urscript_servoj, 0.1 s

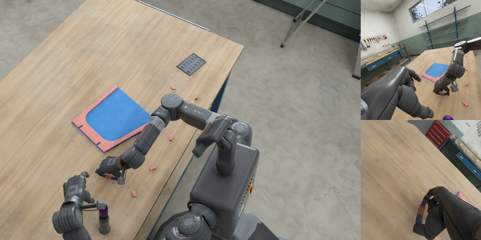R joints 88 11 -91 100 42 -81 81, 497 74 17, -1 1 -100, 98 21 -1, 13, tips 17 27 106, 17 67 107, 6 45 63, -10 43 56, -22 42 51. L joints 67 61 -15 101 114 -86 -2, 452 266 306, -5 -47 -88, -66 68 -33, 53, tips 15 1 125, 15 -89 126, 6 -43 75, -9 -40 66, -21 -39 60. Torso joints 181. Base. Camera 25 781 1631, 17 -57 -80, -89 -43 12
servoj([1.5333, 0.1967, -1.5935, 1.7537, 0.7310, -1.4094, 1.4119]) # right
rq_move(219) # right
set_thumb([0.017, 0.027, 0.106]) # right
set_index([0.017, 0.067, 0.107]) # right
set_middle([0.006, 0.045, 0.063]) # right
set_ring([-0.010, 0.043, 0.056]) # right
set_little([-0.022, 0.042, 0.051]) # right
servoj([1.1752, 1.0595, -0.2568, 1.7682, 1.9820, -1.4989, -0.0376]) # left
rq_move(115) # left
set_thumb([0.015, 0.001, 0.125]) # left
set_index([0.015, -0.089, 0.126]) # left
set_middle([0.006, -0.043, 0.075]) # left
set_ring([-0.009, -0.040, 0.066]) # left
set_little([-0.021, -0.039, 0.060]) # left
set_torso([0.181])
set_base([0.000, 0.000, 0.0000])

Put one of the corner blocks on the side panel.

servoj([1.5829, 0.2372, -1.5006, 1.7912, 0.8456, -1.4362, 1.3780]) # right
rq_move(255) # right
set_thumb([0.017, 0.033, 0.104]) # right
set_index([0.018, 0.061, 0.106]) # right
set_little([-0.021, 0.042, 0.051]) # right
servoj([1.3105, 0.9589, -0.3244, 1.7530, 1.9514, -1.5079, 0.0538]) # left
rq_move(148) # left
set_thumb([0.015, -0.008, 0.124]) # left
set_index([0.015, -0.079, 0.125]) # left
set_ring([-0.010, -0.040, 0.066]) # left
set_base([0.000, 0.000, 0.0002])
